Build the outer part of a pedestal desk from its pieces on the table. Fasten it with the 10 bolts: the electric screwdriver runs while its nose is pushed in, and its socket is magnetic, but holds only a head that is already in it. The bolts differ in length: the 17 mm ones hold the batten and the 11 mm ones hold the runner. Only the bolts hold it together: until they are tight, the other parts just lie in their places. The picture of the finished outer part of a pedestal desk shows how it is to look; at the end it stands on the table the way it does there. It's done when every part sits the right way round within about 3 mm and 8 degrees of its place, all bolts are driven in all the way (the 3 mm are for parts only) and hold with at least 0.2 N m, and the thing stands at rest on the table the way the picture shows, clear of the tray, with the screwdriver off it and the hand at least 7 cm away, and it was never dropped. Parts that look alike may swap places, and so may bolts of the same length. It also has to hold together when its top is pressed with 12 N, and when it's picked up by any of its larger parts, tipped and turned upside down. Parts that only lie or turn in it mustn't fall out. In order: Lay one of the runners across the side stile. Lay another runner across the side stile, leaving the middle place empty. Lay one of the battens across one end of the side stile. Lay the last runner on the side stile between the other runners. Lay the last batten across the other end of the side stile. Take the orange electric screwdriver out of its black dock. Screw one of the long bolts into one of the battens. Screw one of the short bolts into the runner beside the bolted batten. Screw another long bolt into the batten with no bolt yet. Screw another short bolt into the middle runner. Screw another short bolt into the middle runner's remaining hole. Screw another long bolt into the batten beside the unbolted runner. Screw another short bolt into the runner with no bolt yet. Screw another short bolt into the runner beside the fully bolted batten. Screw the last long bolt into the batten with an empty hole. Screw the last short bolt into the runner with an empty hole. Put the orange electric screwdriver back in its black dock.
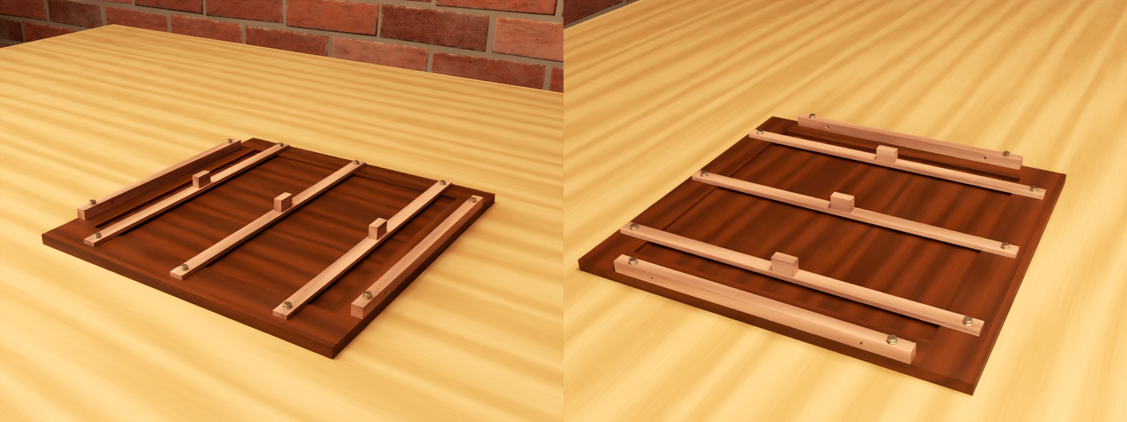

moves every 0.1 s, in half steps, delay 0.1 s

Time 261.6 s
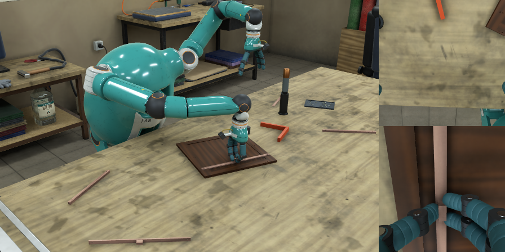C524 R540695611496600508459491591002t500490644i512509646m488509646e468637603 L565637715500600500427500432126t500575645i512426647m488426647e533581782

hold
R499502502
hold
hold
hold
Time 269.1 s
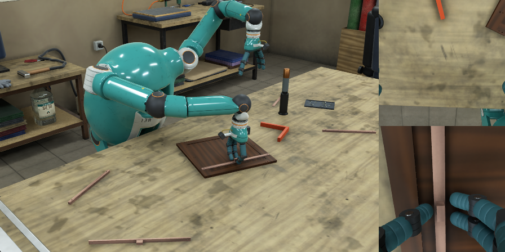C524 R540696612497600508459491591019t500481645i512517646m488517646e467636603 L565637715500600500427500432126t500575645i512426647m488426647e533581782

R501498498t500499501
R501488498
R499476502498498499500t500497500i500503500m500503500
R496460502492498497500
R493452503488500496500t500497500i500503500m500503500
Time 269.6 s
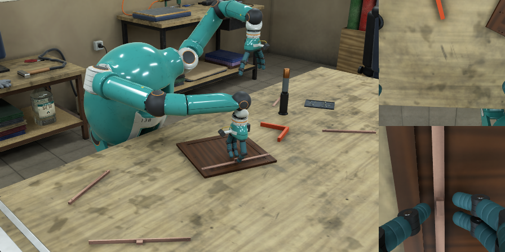C524 R540692612497600507458493591024t500479646i512520646m488520646e467634602 L565637715500600500427500432126t500575645i512426647m488426647e533581782

R497460500491500496500m500502500
R500476500494500498500t500499500
R501488498
hold
hold
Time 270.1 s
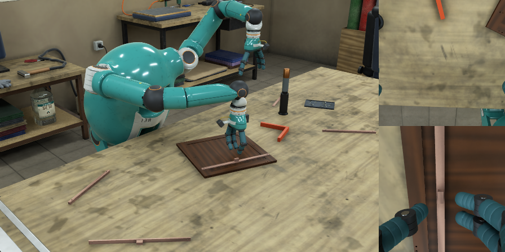C524 R539684612500600500458500591028t500477646i512522646m488522647e466629601 L565637715500600500427500432126t500575645i512426647m488426647e533581782

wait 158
B499501500
B492504500
B480510500
B467517501
R497494508498500499500 B458523501
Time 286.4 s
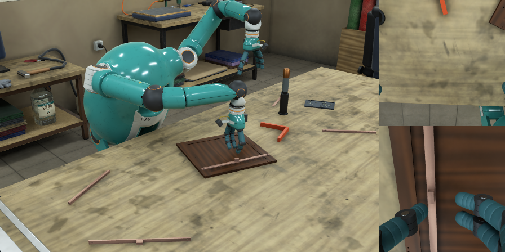C524 R539685615499600501458499591029t500477646i512522646m488522647e465629605 L565637718499600501427500432126t500575645i512426647m488426647e532581786

B451527501
B447528501
B447528501
B451526501
B457523501
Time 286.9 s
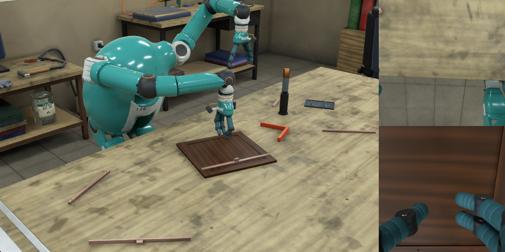C524 R530684649500600500458500591029t500477646i512522646m488522647e457629634 L555637752500600500427500431126t500575645i512426647m488426647e524581816

B466519501
B477513500
B489506500
hold
hold
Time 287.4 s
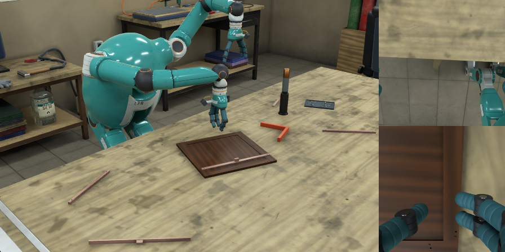C524 R526684664500600499458500591029t500477646i512522646m488522647e453629652 L551637768500600500427500431126t500575645i512426647m488426647e519581834

hold
hold
hold
hold
hold
hold
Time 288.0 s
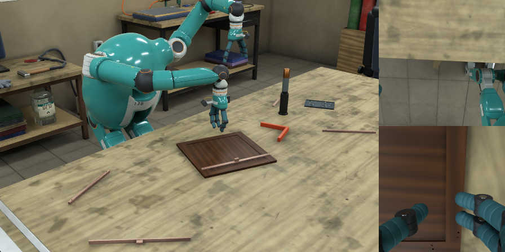C524 R526684663500600500458500591029t500477646i512522646m488522647e453629651 L552637767500600500427500431126t500575645i512426647m488426647e519581834

hold
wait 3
L507500500498496499500
L524498500496486499500e509510501
L543498502493474500500e518518503
L561500507490464500500e525524503
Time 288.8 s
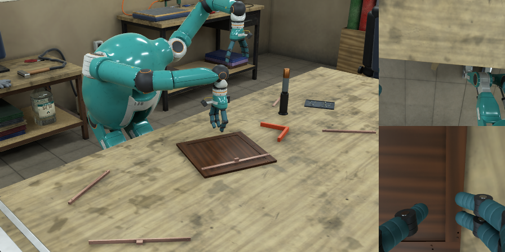C524 R526684664500600500458500591029t500477646i512522646m488522647e453629652 L555637767500600498433498426126t500575645i512426647m488426647e519582834

L576502511487454501500e529530504
L590508516489444502500e534538500
L601516524490436503500e540542497
L608526531489430505500e541546495
L611538538491426506500e541548491
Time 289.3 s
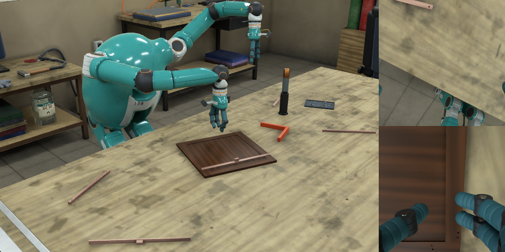C524 R526684663500600500458500591029t500477646i512522646m488522647e453629652 L579639771501599488478488403126t500575645i512426647m488426647e528591834

L606550545497424508500
L601558548501422508500
L591564551504422508500
L578568552506426509500
L566566548509432509500e534544473
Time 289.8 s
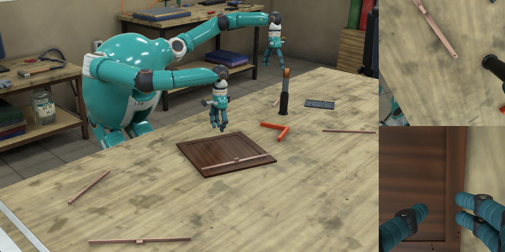C524 R526684663500600500458500591029t500477646i512522646m488522647e453629652 L606654783502599488548489413126t500575645i512426647m488426647e540605829

L554560544511440505500
L543552539512448504500
L531548532512456504500e519524474
L522532524509466501500
L514520518507476500500
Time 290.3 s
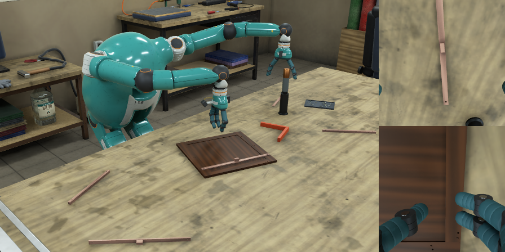C524 R526685664500600500458500591029t500477646i512522646m488522647e453629652 L618669794499600497585499447126t500575645i512426647m488426647e548615821

L506512512504488501500
hold
hold
L501500498501500498500
hold
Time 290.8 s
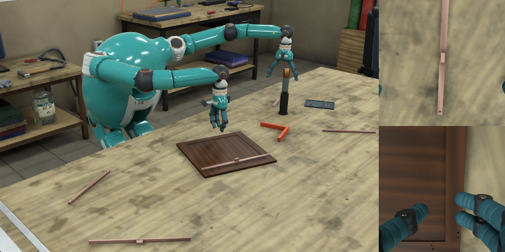C524 R526684664500600500458500591029t500477646i512522646m488522647e453628652 L620671796499600500589501454126t500575645i512426647m488426647e549616819

L500500500
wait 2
Lt500498500i500502500m500502500
L500502500t500493503i500505502m500505502
L500506500t500486504i500511503m500511503
L500512500t500478505i500517504m500517504
L500516500t500480504i500516504m500516504
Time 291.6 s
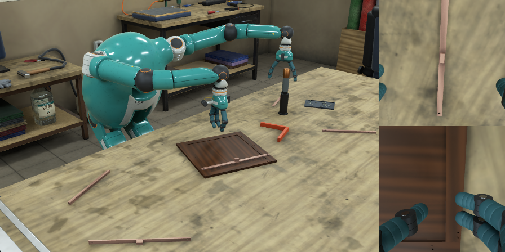C524 R526684664500600500458500591029t500477646i512522646m488522647e453628652 L620672796500600500589500454116t500566649i512433649m488433649e549617819

L500520503t500483501i500514502m500514502
L500522503
L499524502t500492499i500507500m500507500
L500524500t500495498i500505499m500505499
L500522500t500492497i500508498m500508498
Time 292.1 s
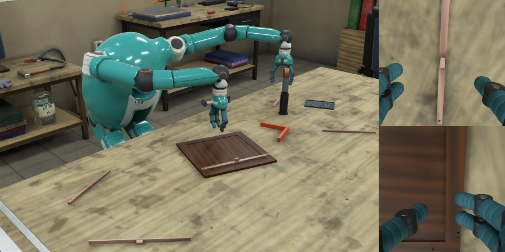C524 R526684664500600500458500591029t500477646i512522646m488522647e453628652 L620678797500600500589501454077t500544650i512450651m488450651e549618820

L500522497t500493496i500508497m500508497
L498520499t500489496i500511497m500511497
L500514500t500487495i500517495m500517495
L501510498t500478492i500523494m500523494
L501508498t500476492i500523494m500523494
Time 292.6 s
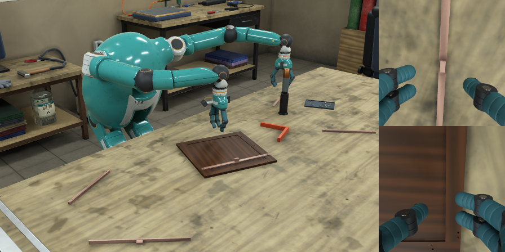C524 R526684664500600500458500591029t500477646i512522646m488522647e453628652 L620683796500600500589500454044t500529645i512468646m488468646e549619820

Lt500480494i500519496m500519496
Lt500486496i500514497m500514497
Lt500493499i500509499m500509499
Lt500517508i500489505m500489505
hold
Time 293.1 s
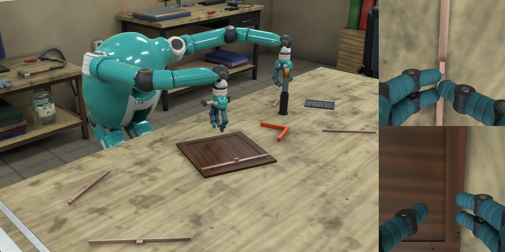C524 R526684664500600500458500591029t500477646i512522646m488522647e453628652 L620684796500600500589500454000t500505637i512492641m488492641e549620820

hold
hold
hold
hold
Li500499500m500499500
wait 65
L500504500
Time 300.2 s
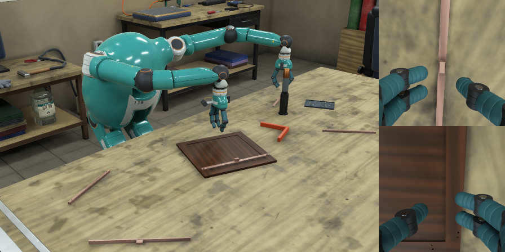C524 R526684664500600500458500591029t500477646i512522646m488522647e453628652 L620684796500600500589500454030t500524646i512477647m488477647e549620820

L499510502
L499520502
L499534502
L498542499
L500538497
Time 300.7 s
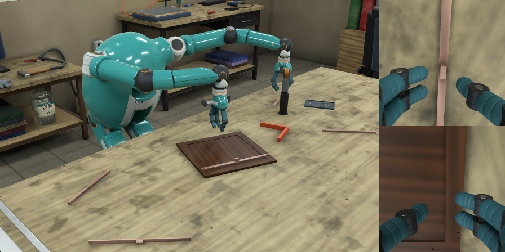C524 R526684664500600500458500591029t500477646i512522646m488522647e453628652 L620689796500600500589501454030t500524646i512477647m488477647e549621820

L502530497
L503524500
L502520501
L500516500
L500510500
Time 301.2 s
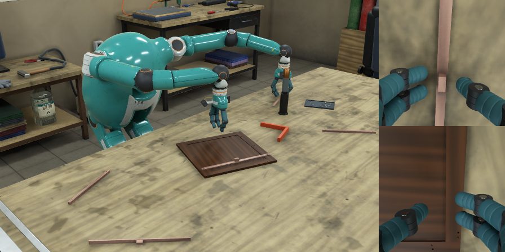C524 R526684664500600500458500591029t500477646i512522646m488522647e453628652 L620697796500600500589501454030t500524646i512477647m488477647e550625819

L500504500
hold
hold
hold
hold
hold
hold
L500502500
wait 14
Lt500501499
Lt500495500i500505500m500505500
L500500500
Lt500496500i500505500m500505500
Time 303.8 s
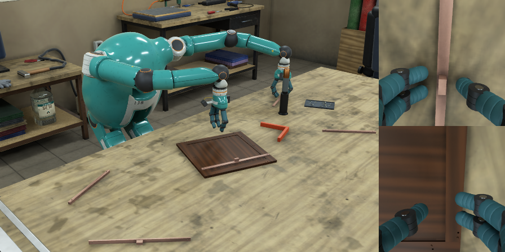C524 R526684664500600500458500591029t500477646i512522646m488522647e453628652 L620698796500600500589500454026t500522645i512479647m488479647e550625819

Lt500495500i500505500m500505500
Lt500495500i500505500m500505500
Li500505500m500505500
Lt500495500i500505500m500505500
Lt500495500i500505500m500505500
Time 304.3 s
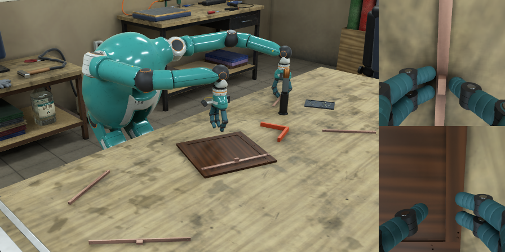C524 R526684664500600500458500591029t500477646i512522646m488522647e453628652 L620698796500600500589500454012t500516645i512486647m488486647e550625819

Lt500495500i500505500m500505500
Lt500495500i500505500m500505500
Lt500499500i500501500m500501500
Lt500494497i500504498m500504498
Lt500489494i500509496m500509496
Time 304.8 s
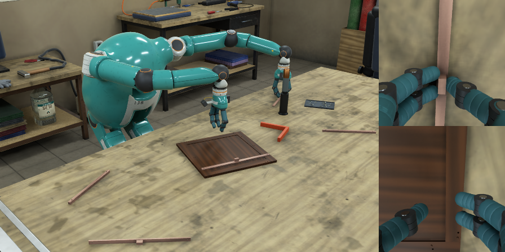C524 R526684664500600500458500591029t500477646i512522646m488522647e453628652 L620697796500600500589500454005t500512646i512490647m488490647e550625819

Lt500484492i500513494m500513494
L500500500
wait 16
Lm500513494
hold
hold
hold
R498500499 L500492500
R495498496 L499482502
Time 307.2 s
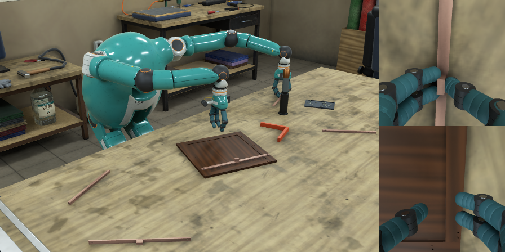C524 R526684664500600500458500591029t500477646i512522646m488522647e453628652 L620698796500600500589500454002t500510645i512491646m488491646e550625819

R492496494 L495464496
R491494496 L491448486t500486494
R487494493 L474448464499506502500
R485494489 L456458438499510502500
R481492486 L445470423500512500500
